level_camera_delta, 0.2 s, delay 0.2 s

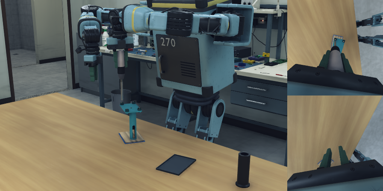R -249 418 1837, 0 100 0, 27 0 96, 24. L -104 321 1671, 1 100 -1, 97 -1 25, 32. Base. Camera 650, 0 27 96, 100 1 0

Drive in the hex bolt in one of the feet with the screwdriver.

R500500500 L499510507500500500468 B500500500
